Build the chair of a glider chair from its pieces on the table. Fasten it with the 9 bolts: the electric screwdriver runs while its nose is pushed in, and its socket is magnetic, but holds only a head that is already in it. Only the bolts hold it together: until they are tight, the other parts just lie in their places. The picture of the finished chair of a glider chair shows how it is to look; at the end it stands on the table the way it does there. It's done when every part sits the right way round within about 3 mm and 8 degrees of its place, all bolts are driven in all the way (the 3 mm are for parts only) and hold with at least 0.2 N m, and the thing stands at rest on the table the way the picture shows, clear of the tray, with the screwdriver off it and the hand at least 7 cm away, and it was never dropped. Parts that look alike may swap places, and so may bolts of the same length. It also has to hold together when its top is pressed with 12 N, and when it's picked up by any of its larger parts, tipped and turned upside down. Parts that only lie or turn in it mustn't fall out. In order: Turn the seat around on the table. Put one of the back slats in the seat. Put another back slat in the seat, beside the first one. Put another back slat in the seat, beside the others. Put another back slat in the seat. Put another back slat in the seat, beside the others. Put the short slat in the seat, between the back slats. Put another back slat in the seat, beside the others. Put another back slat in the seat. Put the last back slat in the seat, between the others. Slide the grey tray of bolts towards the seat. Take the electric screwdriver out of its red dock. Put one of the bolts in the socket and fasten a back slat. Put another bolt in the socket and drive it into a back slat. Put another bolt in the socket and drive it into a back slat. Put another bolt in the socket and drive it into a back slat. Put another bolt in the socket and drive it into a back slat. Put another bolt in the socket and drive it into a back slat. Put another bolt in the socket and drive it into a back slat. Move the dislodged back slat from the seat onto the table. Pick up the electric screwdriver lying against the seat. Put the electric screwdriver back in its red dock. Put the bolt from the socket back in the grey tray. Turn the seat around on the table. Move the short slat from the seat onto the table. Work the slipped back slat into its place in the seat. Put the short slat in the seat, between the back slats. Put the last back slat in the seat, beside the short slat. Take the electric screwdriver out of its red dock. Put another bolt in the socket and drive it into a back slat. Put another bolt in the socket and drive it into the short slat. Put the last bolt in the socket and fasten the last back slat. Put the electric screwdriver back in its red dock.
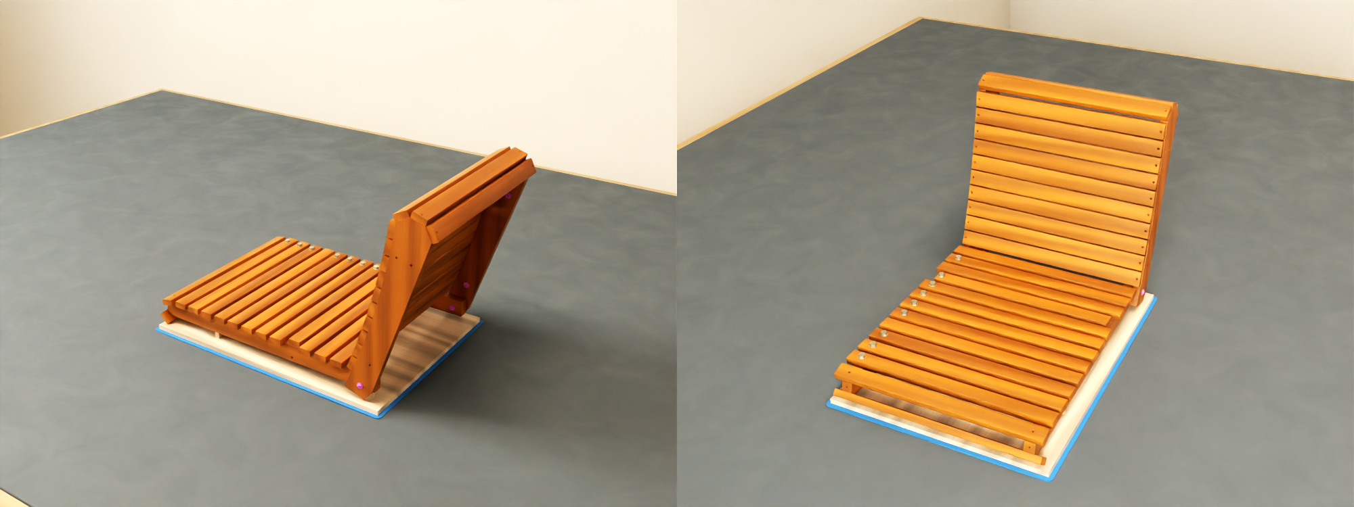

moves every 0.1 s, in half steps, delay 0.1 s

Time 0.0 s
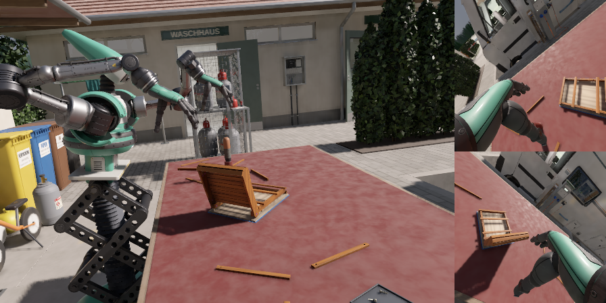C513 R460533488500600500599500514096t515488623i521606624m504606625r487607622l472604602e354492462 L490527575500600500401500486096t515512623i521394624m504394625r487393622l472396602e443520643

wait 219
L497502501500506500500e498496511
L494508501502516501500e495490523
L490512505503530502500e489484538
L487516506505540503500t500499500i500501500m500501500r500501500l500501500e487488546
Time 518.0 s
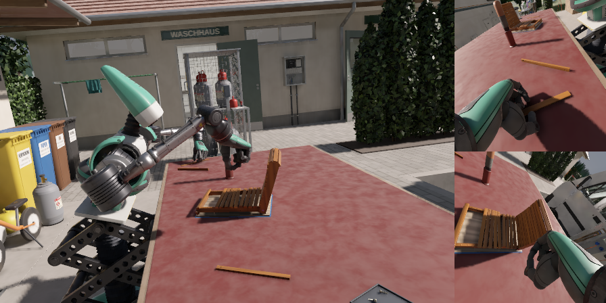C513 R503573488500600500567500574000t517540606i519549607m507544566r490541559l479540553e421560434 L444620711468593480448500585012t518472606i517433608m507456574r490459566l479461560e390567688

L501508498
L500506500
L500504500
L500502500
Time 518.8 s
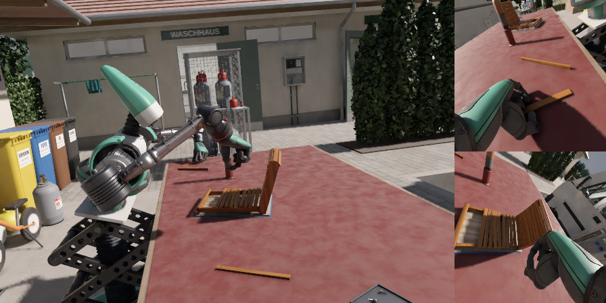C513 R503573488500600500567500574000t517540606i519549607m507544566r490541559l479540553e421560434 L444622711468593480448500585012t518472606i517433608m507456574r490459566l479461560e390567688

Lt500501501
hold
hold
Lt499501501
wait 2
L499498502
L499496502t500499500i500502500
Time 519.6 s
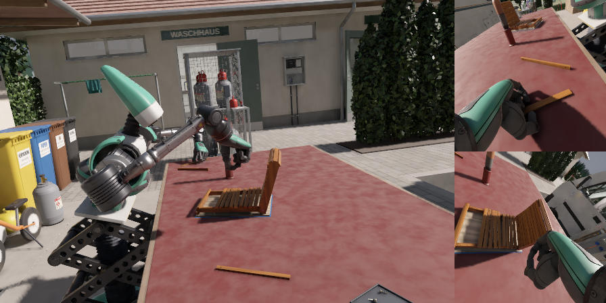C513 R503573488500600500567500574000t517540606i519549607m507544566r490541559l479540553e421560434 L444622711468593480448500585013t518472606i517433608m507456574r490459566l479461560e390567688

Lt500495500i500505500
hold
Li500505500
Li500505500
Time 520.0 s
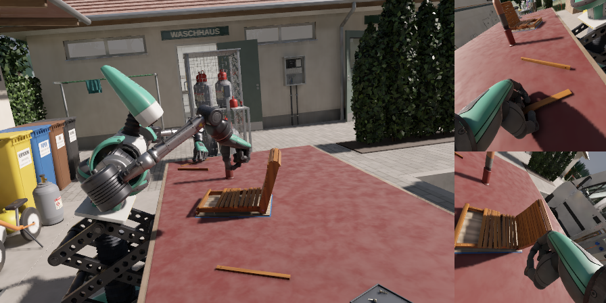C513 R503573488500600500567500574000t517540606i519549607m507544566r490541559l479540553e421560434 L444622711468593480448500585007t517469607i518437608m507456574r490459566l479461560e390567688

Lt500499500i500505500
Lt500498500i500505500
Lt500497500i501505500
Lt500501500i500501500
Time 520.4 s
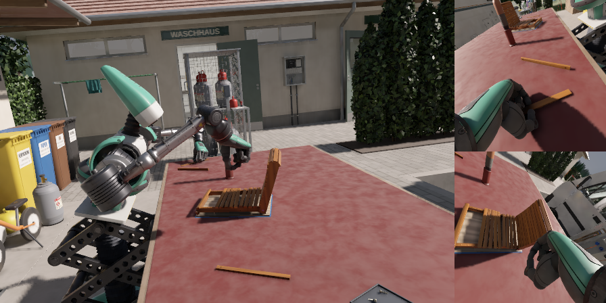C513 R503573488500600500567500574000t517540606i519549607m507544566r490541559l479540553e421560434 L444622711468593480448500585002t517467607i518443608m507456574r490459566l479461560e390567688

Lt501498498i501502498m500500499r500500499l500500499
Li500503498m500500497r500500497l500500497
Lt500496498
Lm500500497r500500497
